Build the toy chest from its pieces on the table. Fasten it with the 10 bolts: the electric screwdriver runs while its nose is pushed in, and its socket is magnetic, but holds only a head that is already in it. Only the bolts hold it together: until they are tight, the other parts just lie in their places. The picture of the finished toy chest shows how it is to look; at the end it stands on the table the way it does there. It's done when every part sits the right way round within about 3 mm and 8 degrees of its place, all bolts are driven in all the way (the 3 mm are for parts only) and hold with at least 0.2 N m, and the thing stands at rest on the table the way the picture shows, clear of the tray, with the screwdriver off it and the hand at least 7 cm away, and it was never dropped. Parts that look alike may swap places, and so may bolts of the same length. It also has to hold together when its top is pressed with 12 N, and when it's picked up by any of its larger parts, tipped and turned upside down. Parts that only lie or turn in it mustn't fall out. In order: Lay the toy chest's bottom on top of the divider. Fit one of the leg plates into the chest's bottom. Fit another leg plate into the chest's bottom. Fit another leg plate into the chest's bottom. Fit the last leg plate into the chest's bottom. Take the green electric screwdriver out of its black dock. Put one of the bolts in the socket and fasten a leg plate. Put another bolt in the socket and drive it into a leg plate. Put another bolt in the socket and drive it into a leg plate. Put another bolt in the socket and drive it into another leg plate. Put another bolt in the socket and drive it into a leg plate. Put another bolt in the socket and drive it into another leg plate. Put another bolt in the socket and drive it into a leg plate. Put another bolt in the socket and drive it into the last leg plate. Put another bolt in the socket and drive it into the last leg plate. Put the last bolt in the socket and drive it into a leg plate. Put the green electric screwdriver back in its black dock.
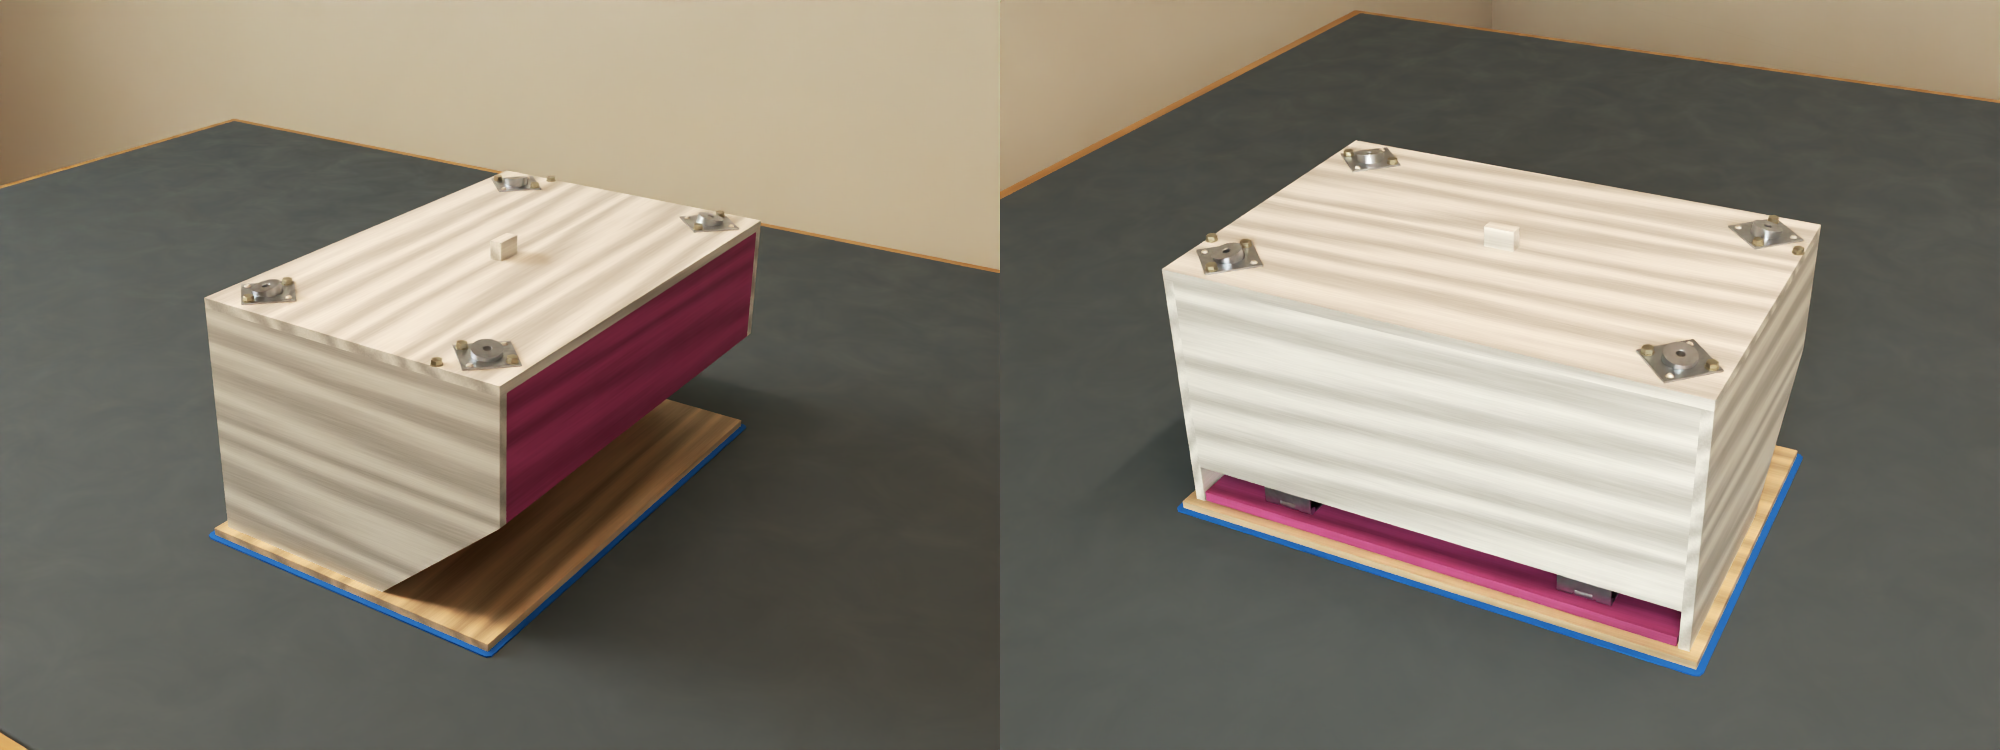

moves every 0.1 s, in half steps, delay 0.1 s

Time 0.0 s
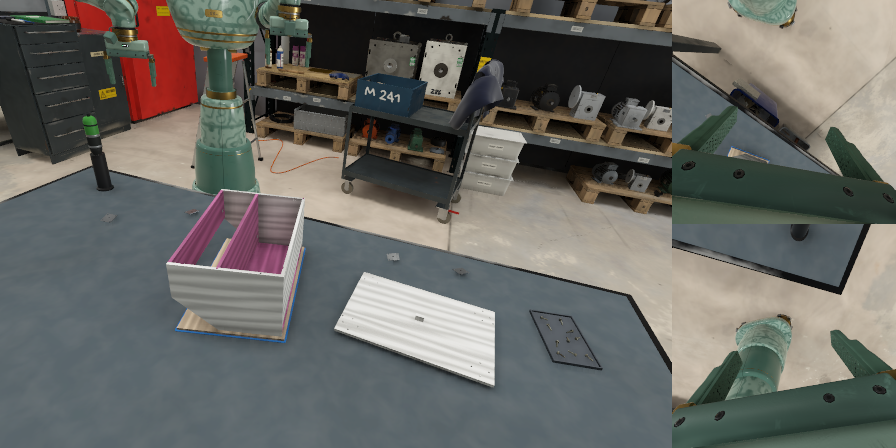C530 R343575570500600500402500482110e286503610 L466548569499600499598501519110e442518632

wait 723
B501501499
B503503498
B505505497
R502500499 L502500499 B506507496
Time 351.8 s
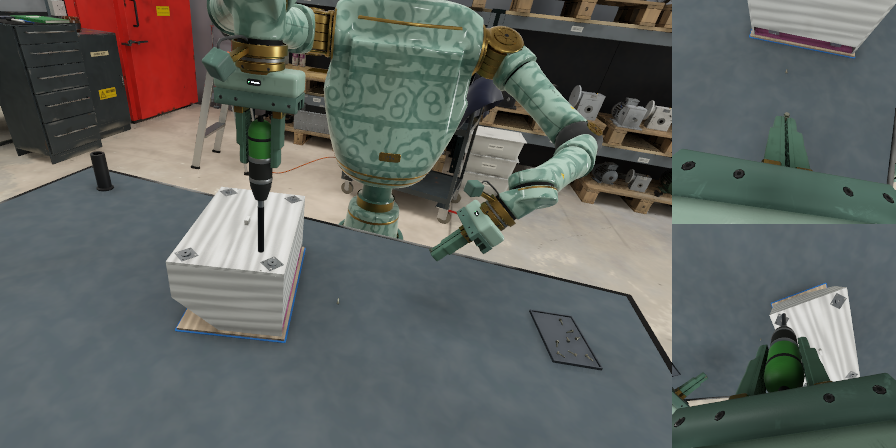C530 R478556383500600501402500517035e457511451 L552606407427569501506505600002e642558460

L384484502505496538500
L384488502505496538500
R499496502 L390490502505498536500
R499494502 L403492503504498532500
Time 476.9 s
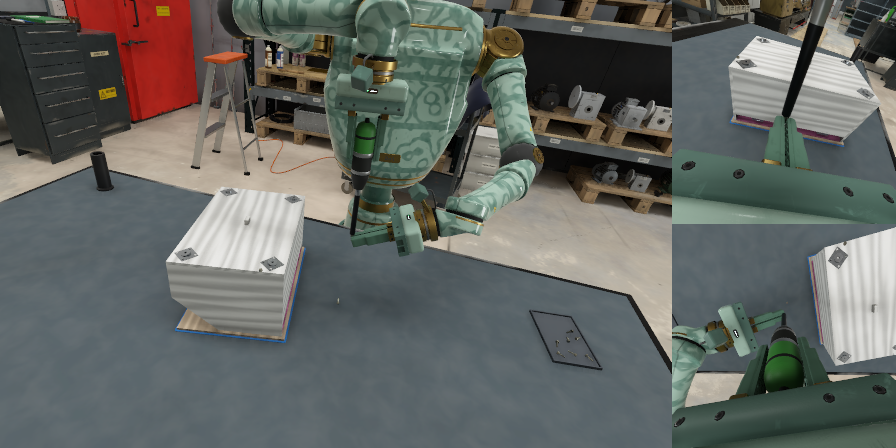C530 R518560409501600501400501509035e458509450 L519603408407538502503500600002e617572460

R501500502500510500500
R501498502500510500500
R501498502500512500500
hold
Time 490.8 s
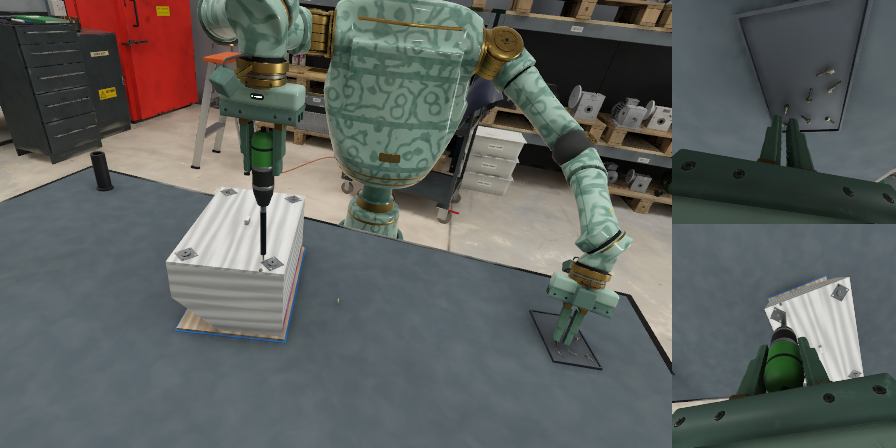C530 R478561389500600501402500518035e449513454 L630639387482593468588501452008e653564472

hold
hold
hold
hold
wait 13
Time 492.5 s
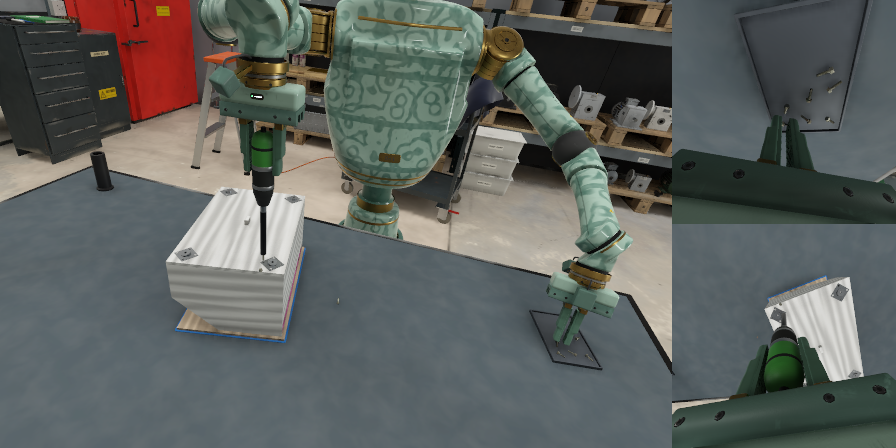C530 R478561389500600501402500518035e449513454 L630639387482593468588501452008e653564472

hold
hold
hold
hold
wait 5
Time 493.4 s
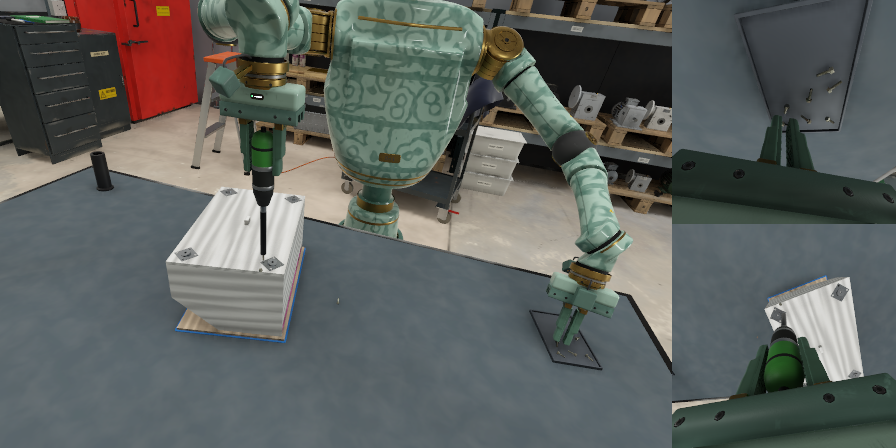C530 R478561389500600501402500518035e449513454 L630639387482593468588501452008e653564472

hold
hold
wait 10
R501498502 L500500500
R501500502 L500506500
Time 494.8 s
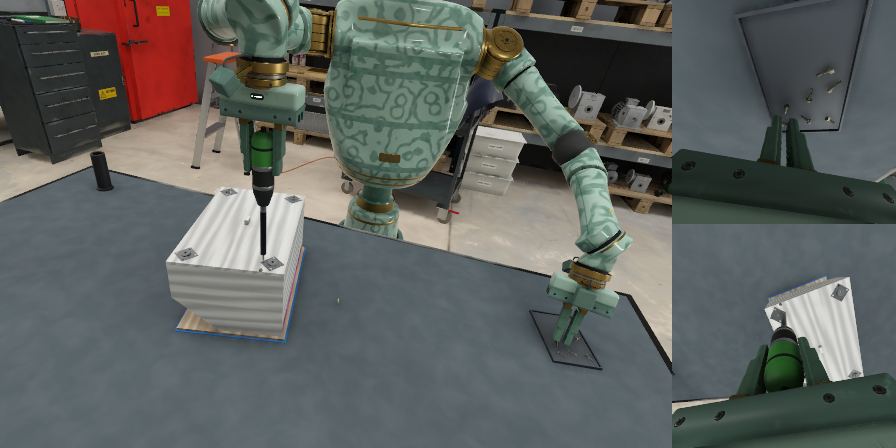C530 R478562389500600501402500518035e449513454 L630640387482593468588501452008e652564472

R501502502 L498512501
R501502502 L499514502
R501502502 L499512502
L501510502
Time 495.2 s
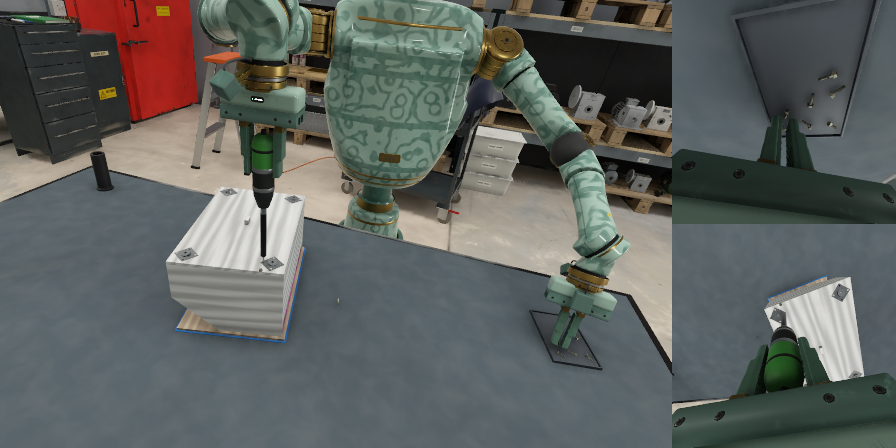C530 R478563389500600501402500518035e449514454 L629642387482593468588501452008e651565471

R499500502 L500508500
hold
R500500500
R502500499
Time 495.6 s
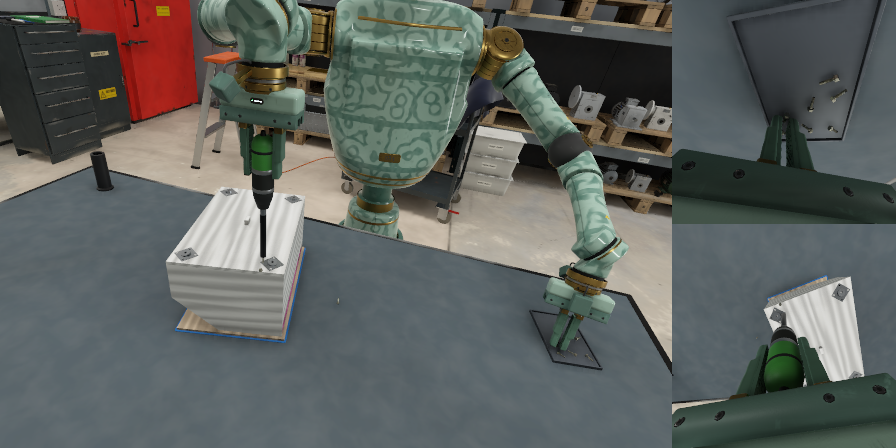C530 R478563389500600501402500518035e449514454 L629643387482593468588501452007e650565471

hold
hold
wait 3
L501500502500500500493
R501502502
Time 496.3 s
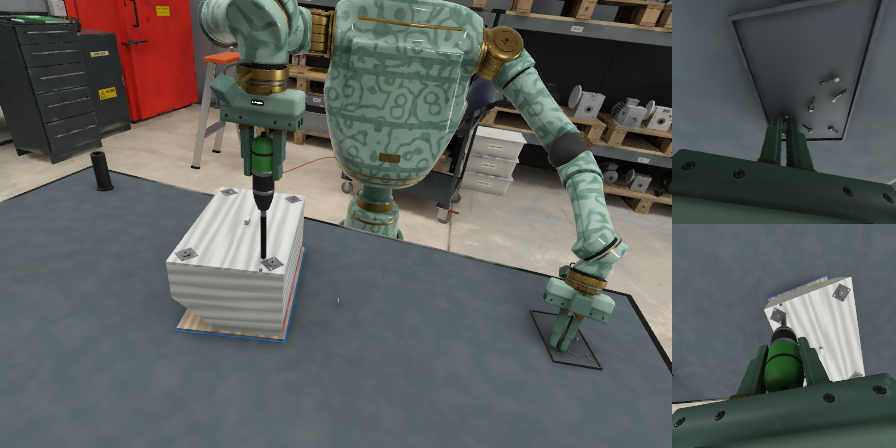C530 R478563389500600501402500518035e449514454 L629643387482593468588501452007e650565471

R501506502
R501508502
R500508500
R501510502
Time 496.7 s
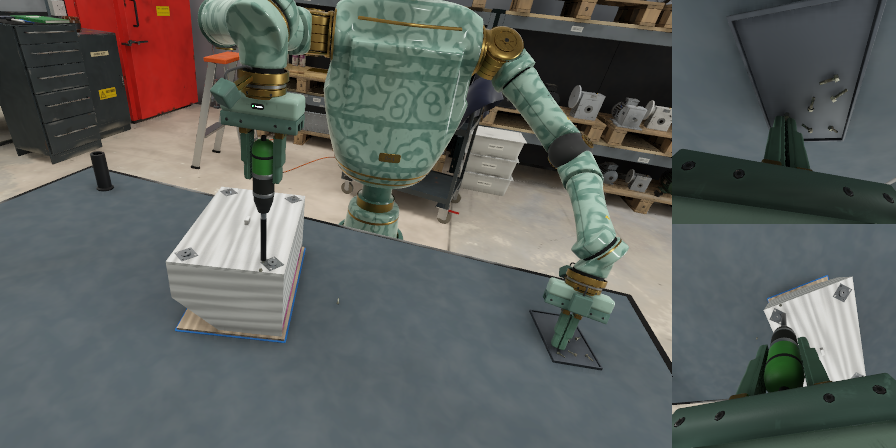C530 R478565389500600501402500518035e449515454 L629643387482593468588501452002e650565471

R501512502
R498510501
hold
hold
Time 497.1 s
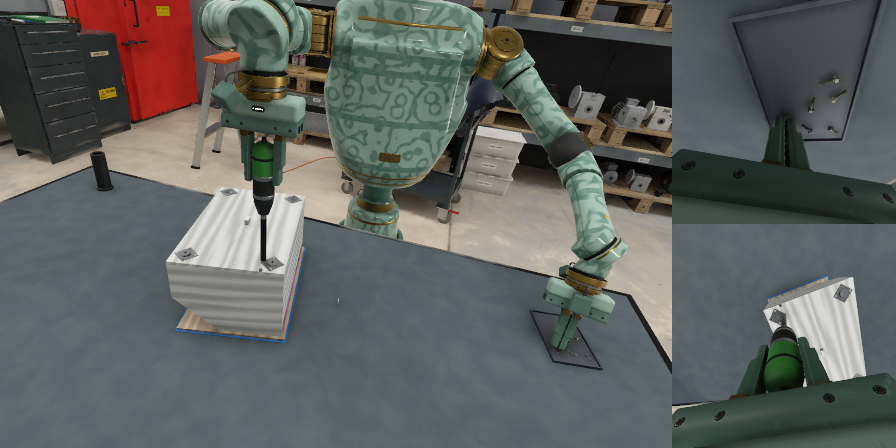C530 R478566389500600500402500518035e449516454 L629643387482593468588501452002e650565471

R501508502
hold
hold
hold
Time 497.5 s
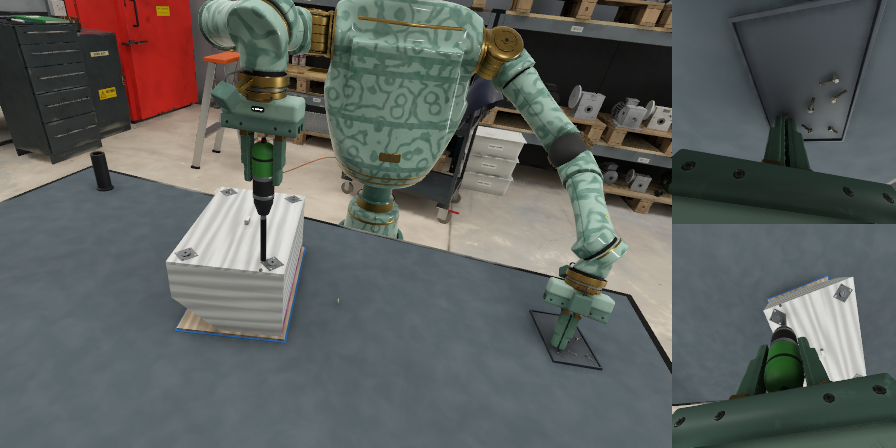C530 R478566389500600500402500518035e449516454 L629643387482593468588501452002e650565471

hold
hold
hold
hold
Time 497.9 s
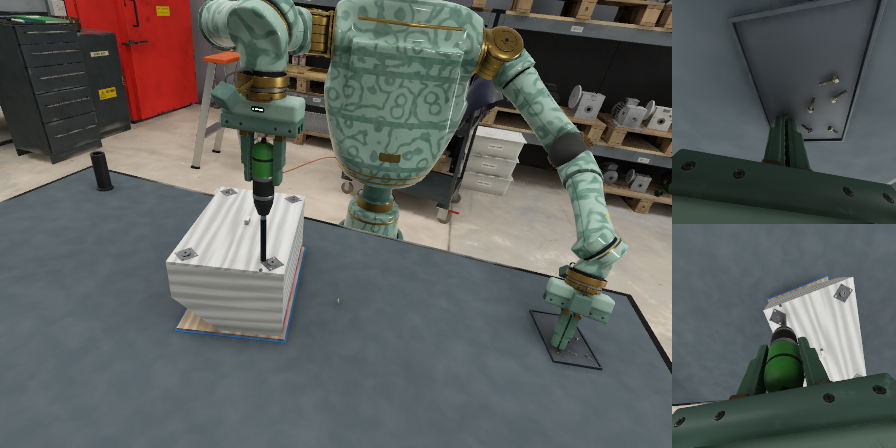C530 R478566389500600500402500518035e449516454 L629643387482593468588501452002e650565471

hold
hold
hold
hold
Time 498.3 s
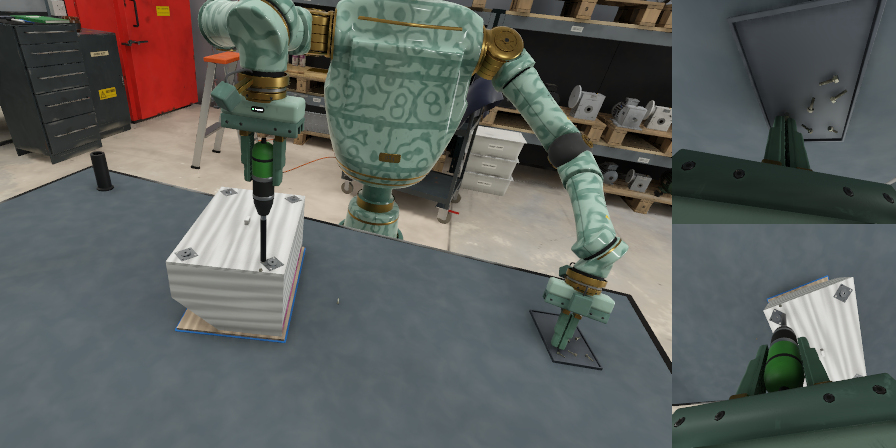C530 R478566389500600500402500518035e448516454 L629643387482593468588501452002e650565471

L500494500
L500486500
L496472501501494504500
L492458502505488511500
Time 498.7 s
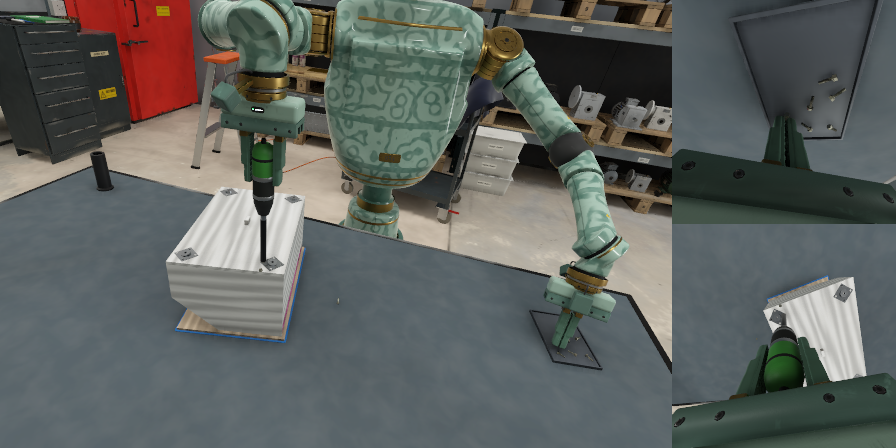C530 R478566389500600500402500518035e449516454 L629640387482593468589501454002e652564472

L484448503507482517500
L474444504511476522500
L464446507511474524500
R500506500 L455448510513474523500e510480499
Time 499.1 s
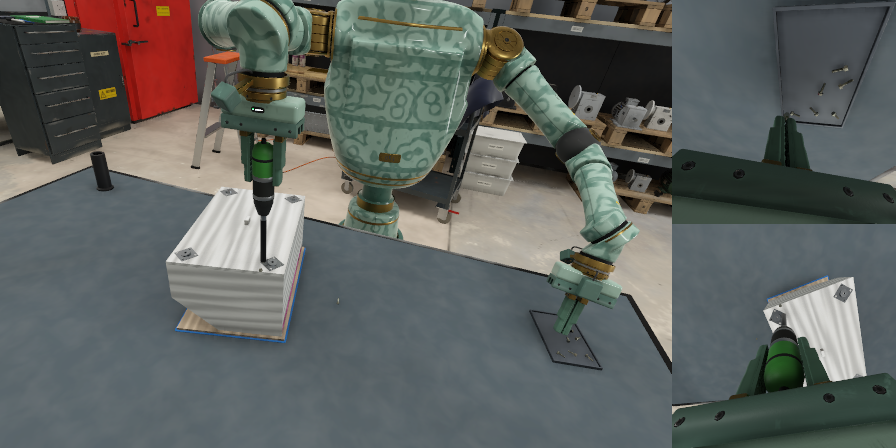C530 R478566389500600500402500518035e448516454 L625630388475592470593515467002e656561472

L447454512515474523500
L443458511516474524500
L438466511516474524500
L438468511515474523500
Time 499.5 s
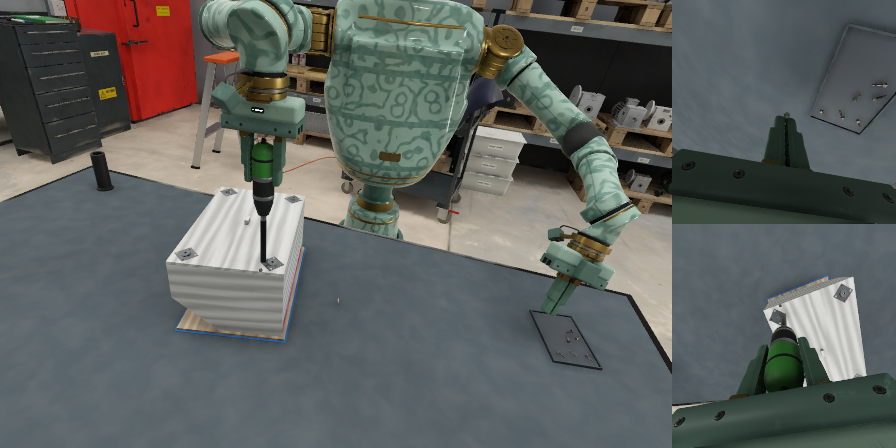C530 R478566389500600501402500518035e449516454 L613620390464589474593535491002e657559472

R501508502 L435472514517474522500
L435474514519474521500
L435476514519476521500
L435478512519476521500
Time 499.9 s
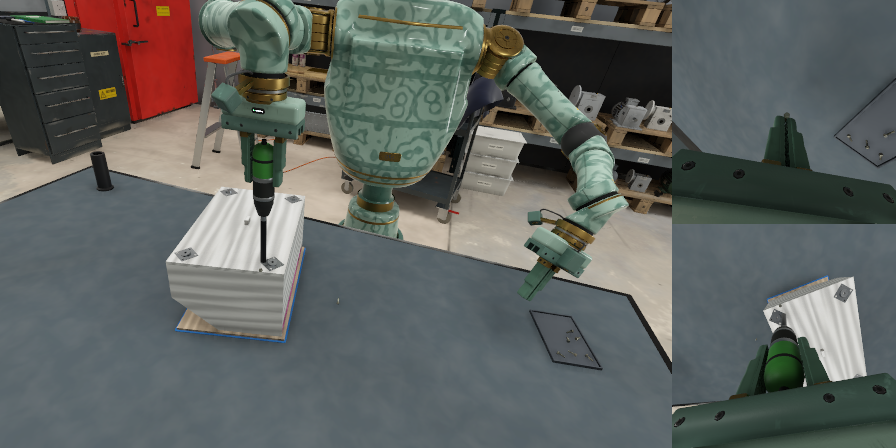C530 R478566389500600500402500518035e449516454 L601615392456587477587548512002e655559470

L433478512519476521500
L433478512521476521500
L433482512523476520500
L433484512522476518500
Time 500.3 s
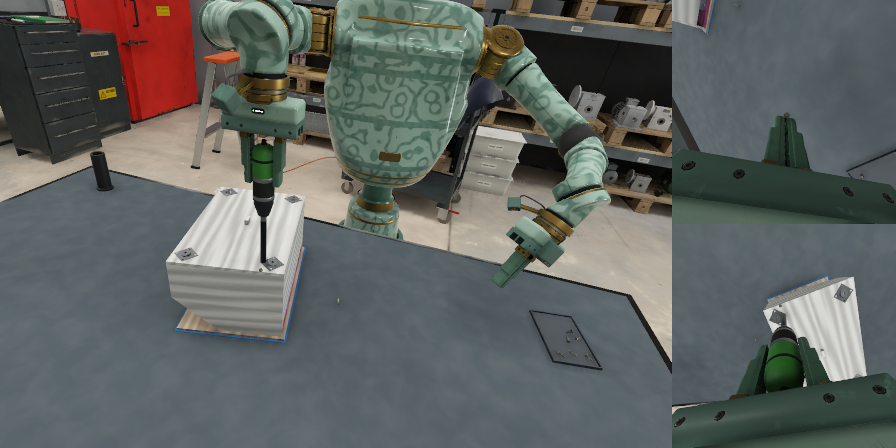C530 R478566389500600500402500518035e449516454 L587610395447582481575557534002e651560468

R500508500 L433486512522478518500
L433488512523478520500
L433488512525478520500
L431488515526478517500
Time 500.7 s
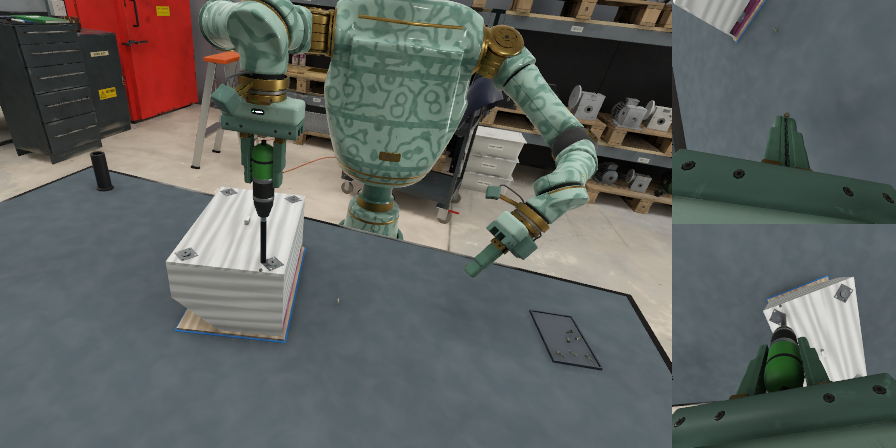C530 R478567389500600501402500518035e449516454 L571608398437577486557558559002e646562465

L431488513526480517500
L433490512526480517500
L433490512526480517500
L433490514528480517500
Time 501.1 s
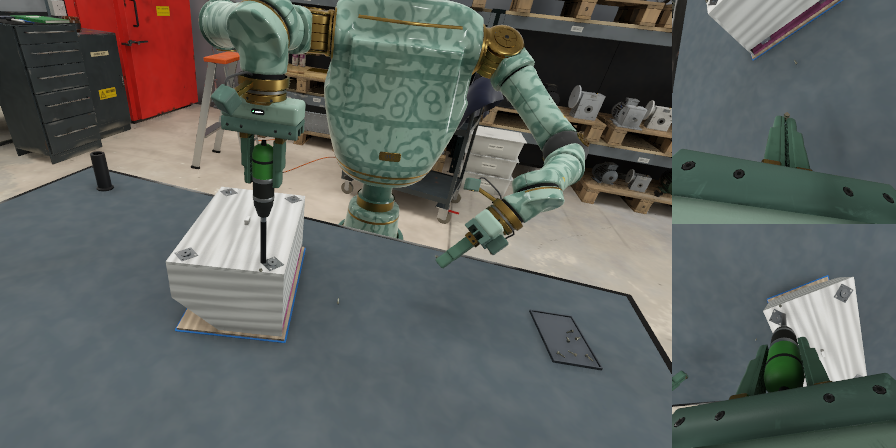C530 R478567389500600501402500518035e449516454 L558606400431572490542551575002e640564463

L433490514528482517500
L433492514528482517500
R501508502 L433492512530482516500
L435494512531482513500
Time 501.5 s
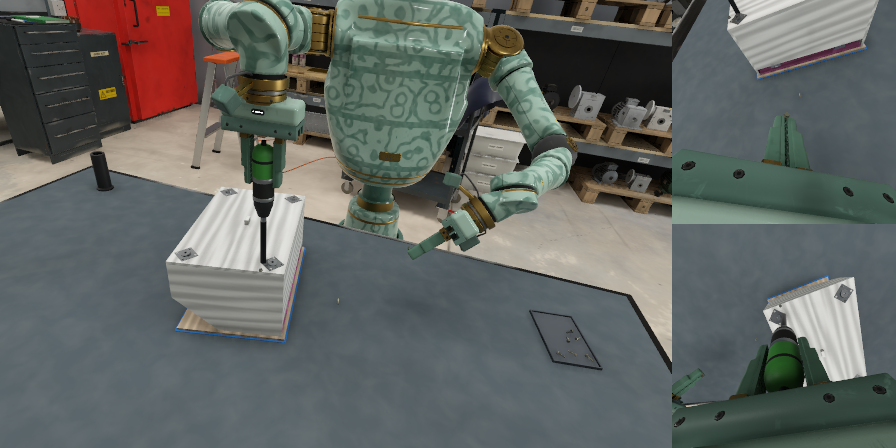C530 R478567389500600501402500518035e449516454 L544604403424565494525538589002e632566461

L435494512531484513500
L433496514529484514500
L433494514531486513500
L435494514531486512500
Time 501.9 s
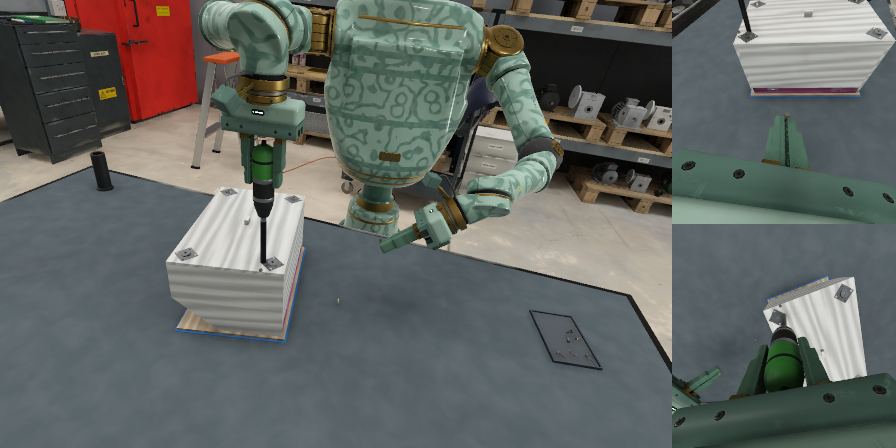C530 R478567389500600500402500518035e449516454 L528604406417556500510515598002e623568459

L449494509526488511500
L466496506517492507500
R500506500 L484498503509496503500
L492500500
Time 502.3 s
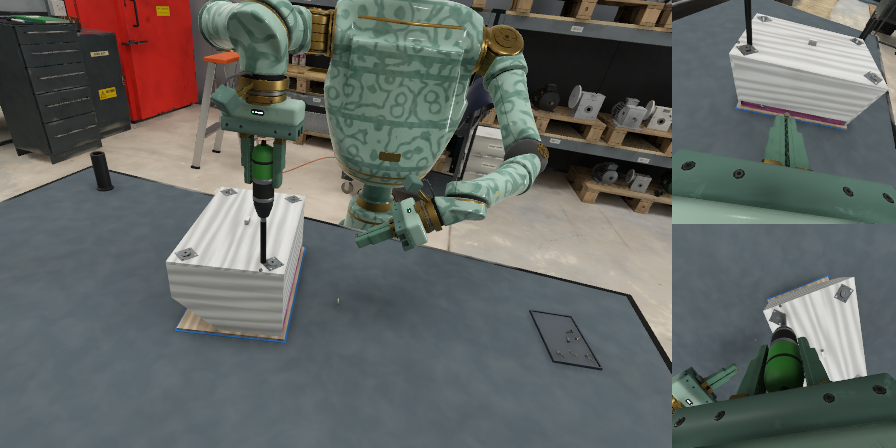C530 R478567389500600501402500518035e449516454 L520603407414552502503501600002e617569458

L496500499
hold
R501502502 L498498501
R501496502
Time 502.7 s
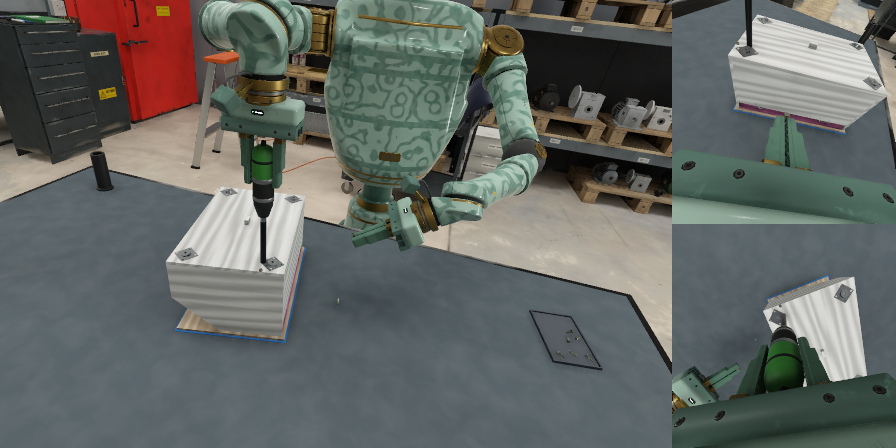C530 R478567389500600501402500518035e449516454 L520603407414552502503501600002e616569458

R500488500
R500480500
R501462502
R501450504
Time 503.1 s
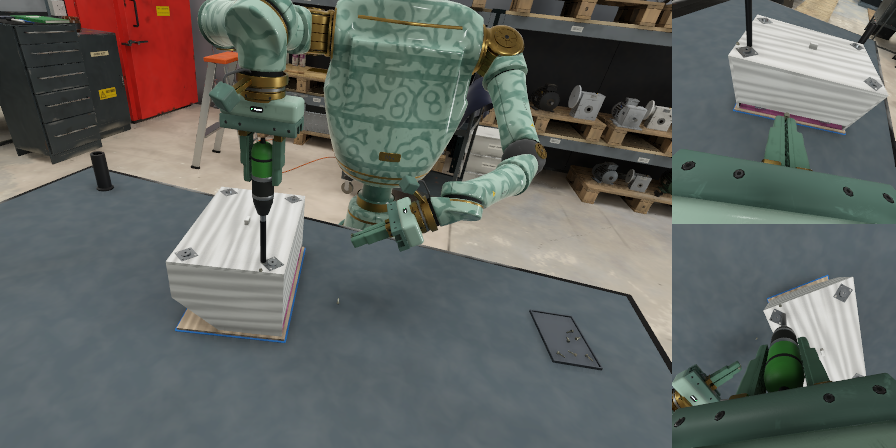C530 R478563389500600501402500518035e449514454 L519603407414552503503500600002e616569458

R501454502
R500466500
R500480500
hold
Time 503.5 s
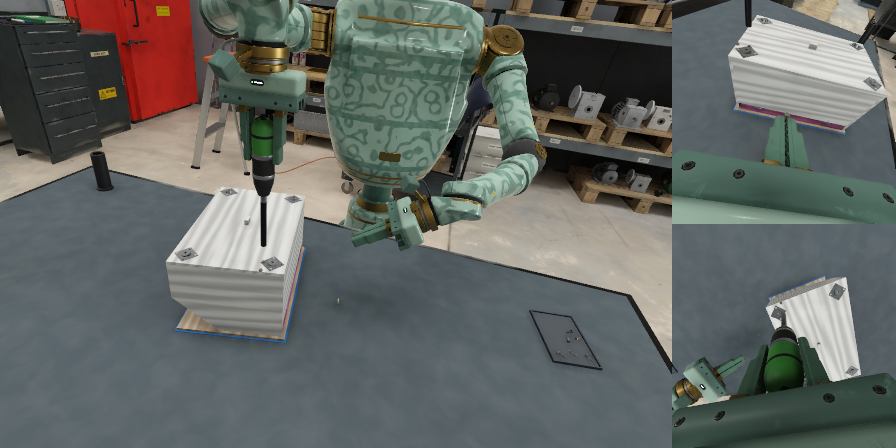C530 R478556389500600501402500518035e450510454 L519603407414552502503501600002e616569458

hold
hold
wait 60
R508494506500498500500
R517492509500492500500
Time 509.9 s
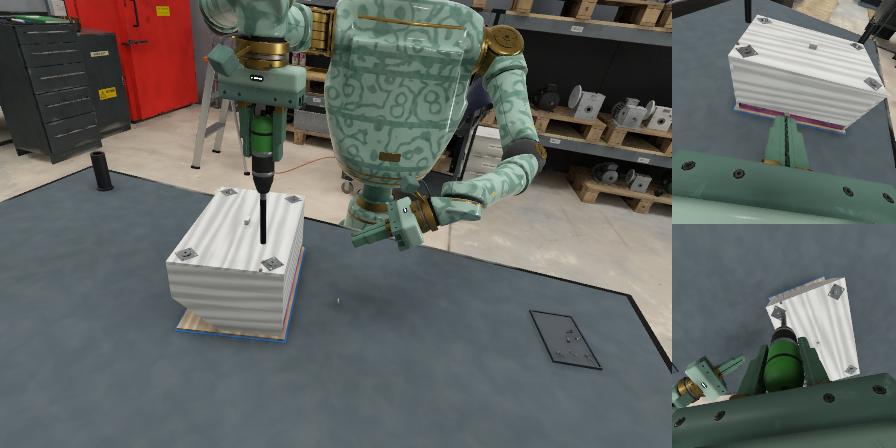C530 R478556389500600501402500518035e450510454 L519603407414552502503501600002e616569458

R532488517500482500500
R549486525500470500500
R559484530500464500500
R566484530500462500500
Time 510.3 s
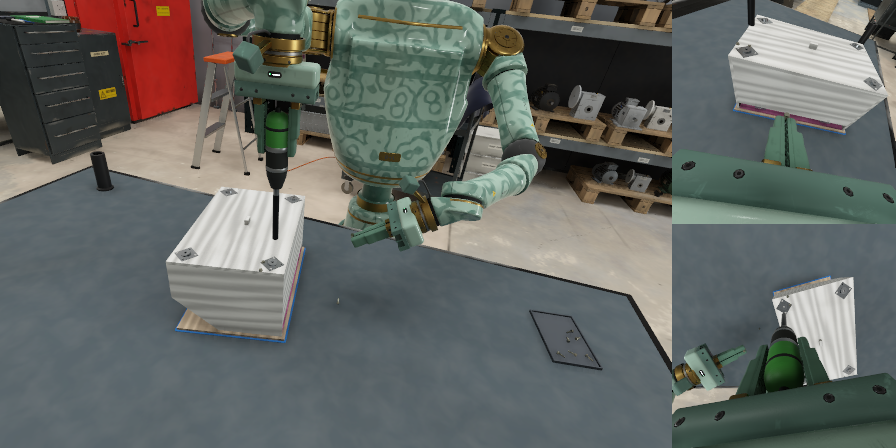C530 R486554392500600501400500502035e451509454 L519603407414552503503500600002e616569458

R568486531499462498500
R569488533499462498500e516504491
R567490534502462499500
R566492532502462499500
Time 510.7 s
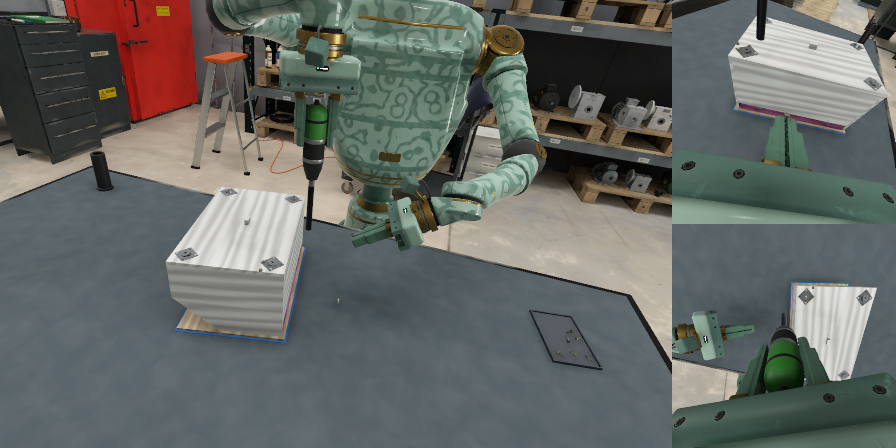C530 R500551399500600500403500474035e454509452 L519603407414552503503500600002e616569458

R566496532500462500500
R567502534500462500500
R557512531500464500500
R542522523499470498500
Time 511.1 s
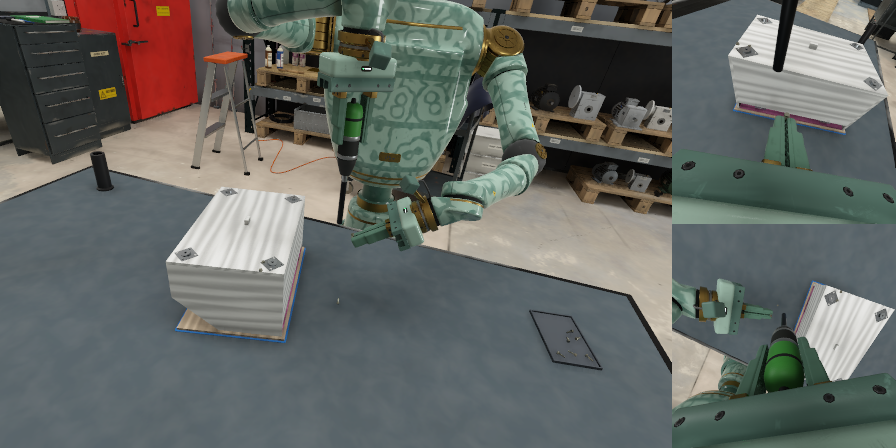C530 R514552405500600501415500448035e460510450 L519603407414552502503501600002e617569458

R523524514499480498500
R508518506
R501510504
R501504502
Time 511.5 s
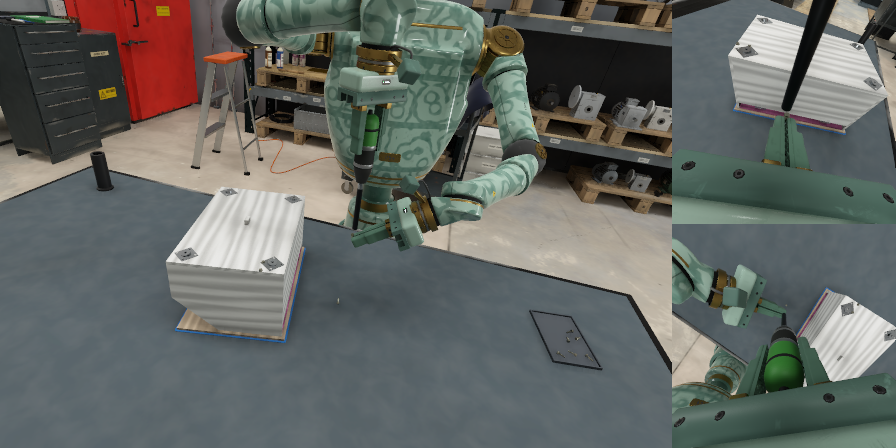C530 R518557408501600500421501438035e460514449 L519603407414552503503501600002e617569458

R501502502
hold
hold
R498498501
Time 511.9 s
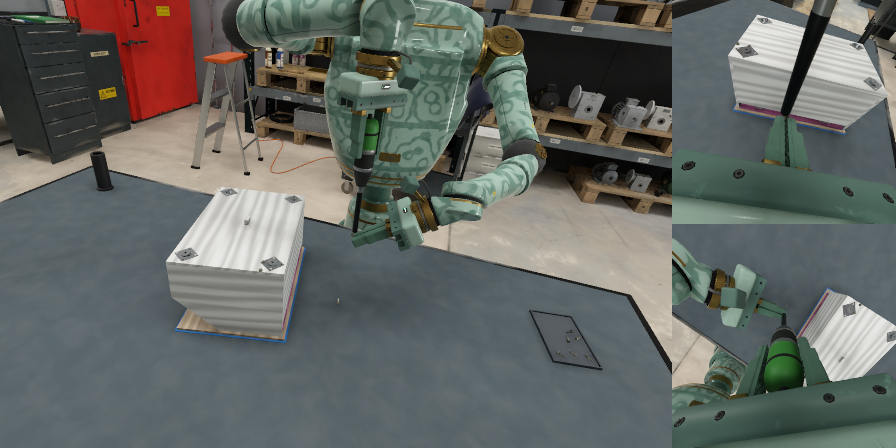C530 R518558407500600500421501438035e460514449 L519603407414552502503501600002e617569458

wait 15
R501496502
hold
hold
hold
hold
hold
hold
hold
hold
hold
hold
hold
hold
R499498504
R498500507
R498502507
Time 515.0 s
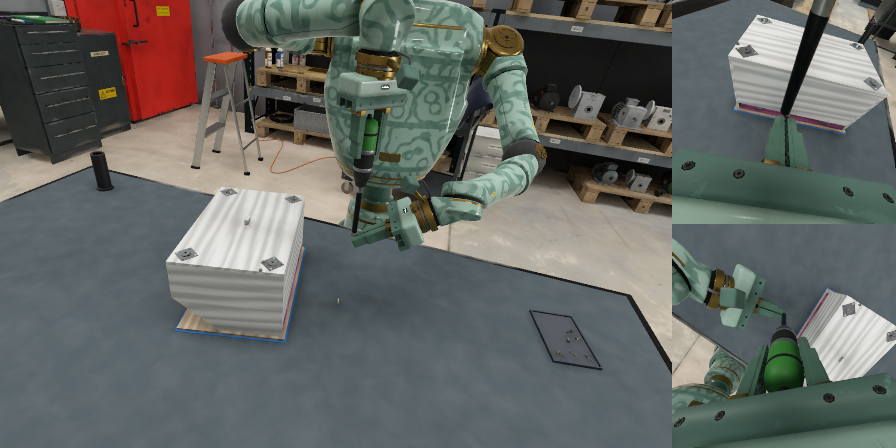C530 R518558408500600500421501438035e460515449 L519603407414552502503501600002e617569458

R497502505
R499504502
R501504502500498500500
R501502502500494500500
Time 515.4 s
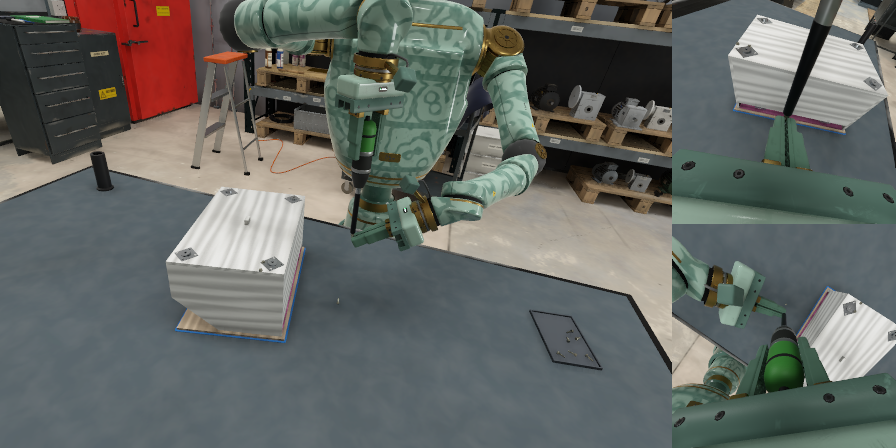C530 R517559408500600500421501438035e459515449 L519603407414552502503501600002e617569458

R501500502500492500500
R501498502500490500500
R501498502500490500500
R501498502500490500500
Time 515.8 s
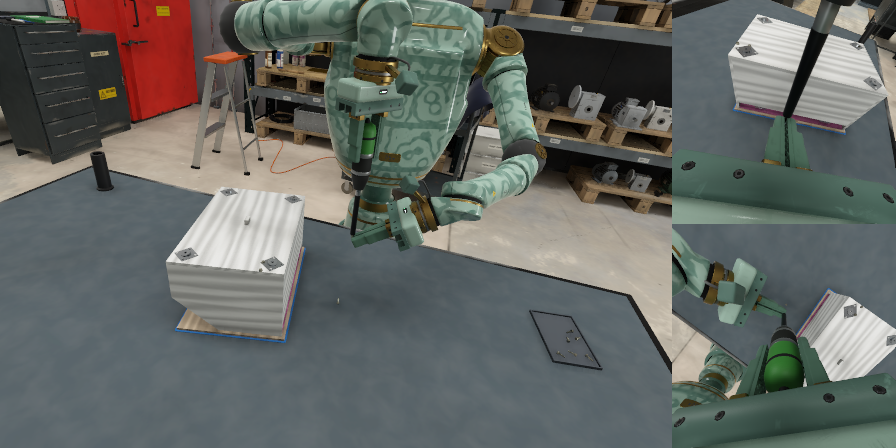C530 R517560408500600500425501433035e459516449 L519603407415552503503500600002e617569458

R501500502500490500500
R500500500500488500500
R500500500500490500500
R501498502500494500500
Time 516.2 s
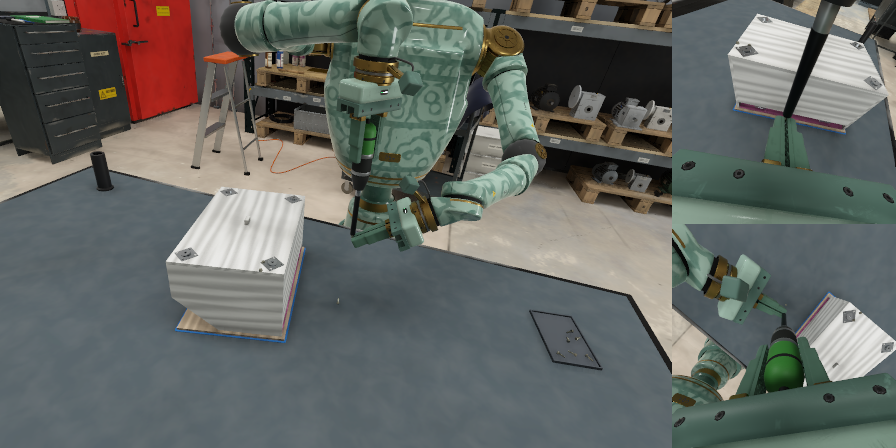C530 R517560408500600501431501428035e460517449 L519603407414552502503501600002e616569458

hold
hold
hold
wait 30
L499500502500500500514
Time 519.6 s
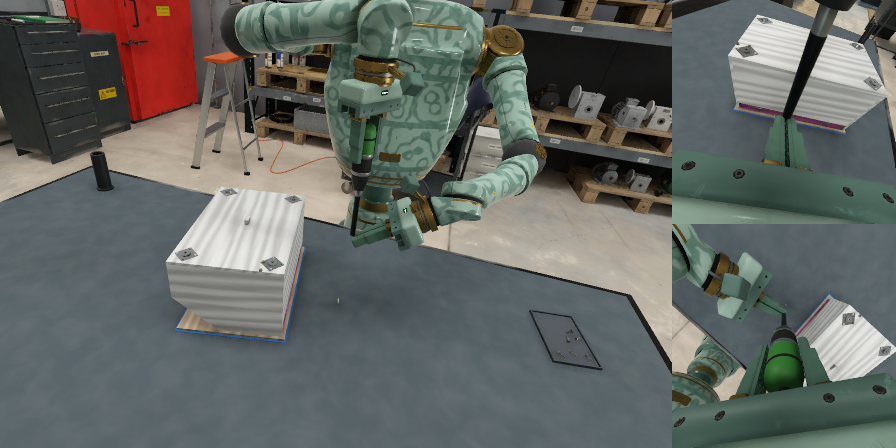C530 R517560408500600501432501427035e459517449 L519603407414552502503501600002e617569458

L499500502500500500507
hold
hold
hold
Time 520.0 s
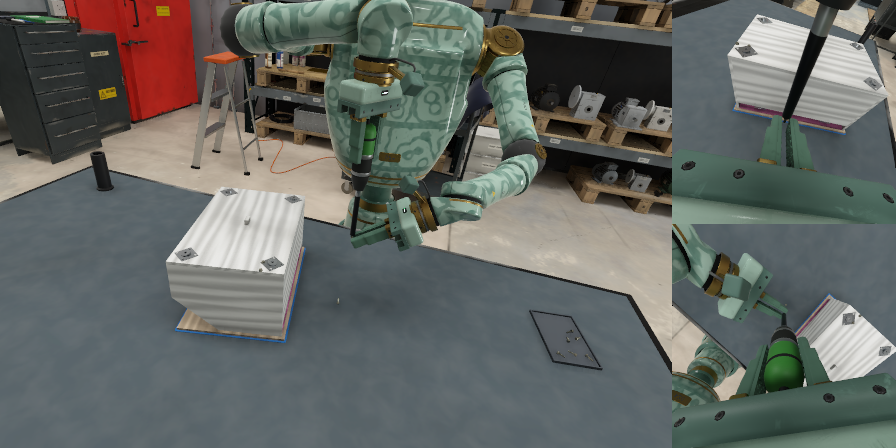C530 R517560408500600501432501427035e460517449 L519603407414552503503500600008e616569458

hold
R498494501 L504498501
R499486502 L515498500
R498476499e502492499 L527498498498500499500
R488466493 L543500497494500494500
R471462482 L559504494490500486500
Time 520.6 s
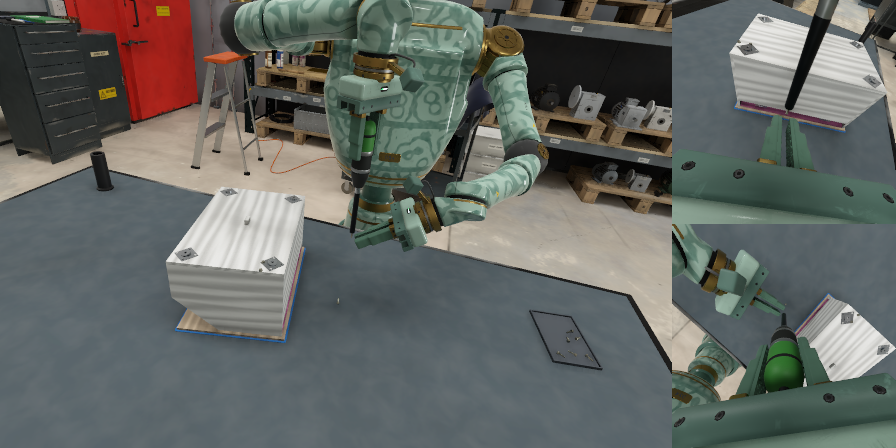C530 R517557408500600501432501426035e459515449 L523603407415553502503502600008e621569459

R446466466 L576508489484502476500
R425476454 L587512484480504470500
R413488447 L592514478479504467500
R412502445 L594514478479506467500
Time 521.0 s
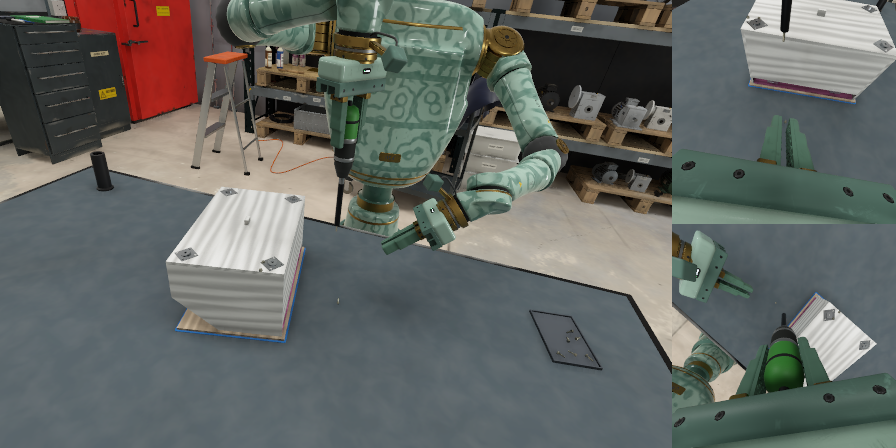C530 R502551398501600501432501426035e456513451 L542605403428569494507515599008e633564458

R417514448499500502500 L595514477481506466500
R428522455 L595516477483506465500
R449530470 L595518475483506464500
R470532484 L595518475483508464500
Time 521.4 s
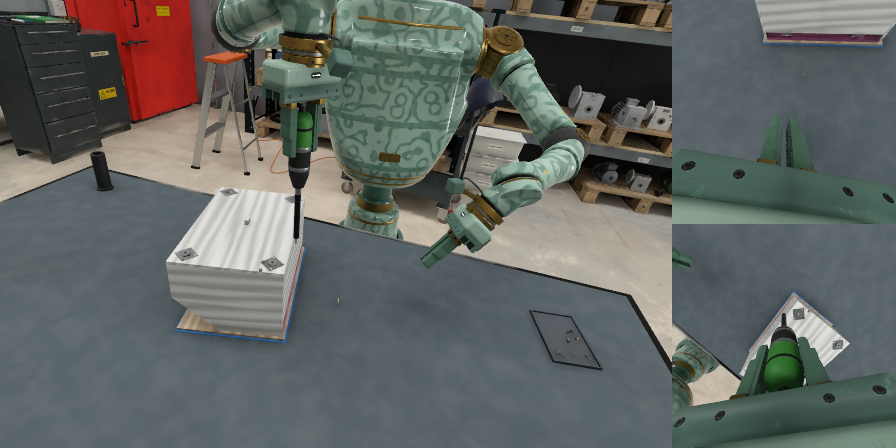C530 R487555389500600501432501427035e455517451 L560608399444582488515524596008e641558459

R490526495 L595518475485508465500
R499516498 L595518475487508464500
R502508501 L593518476486510462500
R501502502 L594520478486510462500
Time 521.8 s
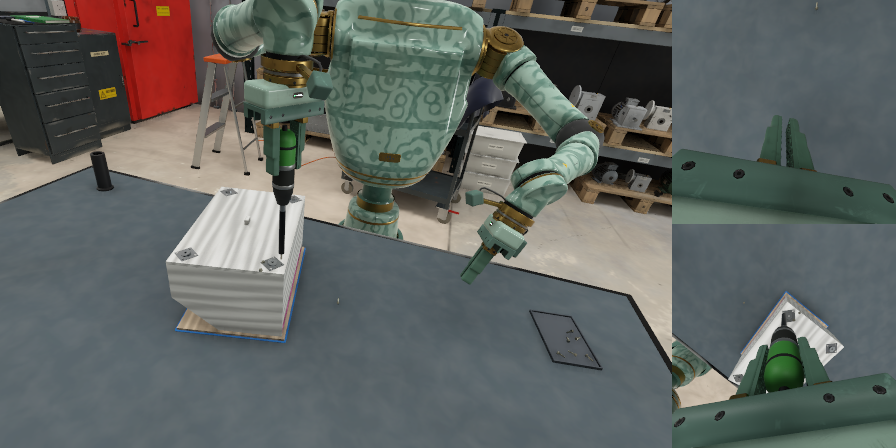C530 R485561388499600501432500426035e455520451 L583613392469593480530529591008e646553459

L594522478489510464500
R501498502 L593524476491510463500
L593528476491510463500
L591530476493508462500
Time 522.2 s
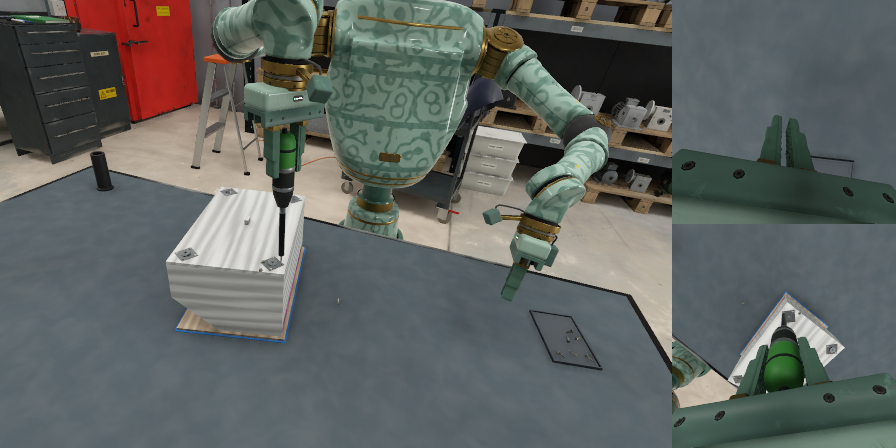C530 R485561388500600501432500427035e455520451 L600617388490596475542527586008e648552459

R501498502 L592532478495508462500
L588536479495510462500
L584544481494510460500e484506495
R501498502 L576550481497510461500
